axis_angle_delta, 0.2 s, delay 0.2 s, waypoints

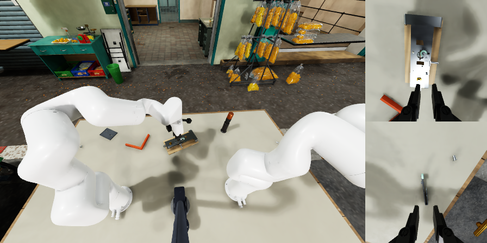R 204 -717 163, -1 3 -100, 42 -90 -3, 26. L 369 1 155, 1 0 -100, -90 -44 -1, 21. Camera -83 -6 805, 65 -5 -76, -8 -100 0

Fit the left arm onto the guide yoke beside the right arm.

right position: -4.5 -1.8 -7.3; rotation: -0.72 -0.16 0.67 0.7
left position: 0.0 0.0 0.0; rotation: 0.15 0.99 -0.02 0.5
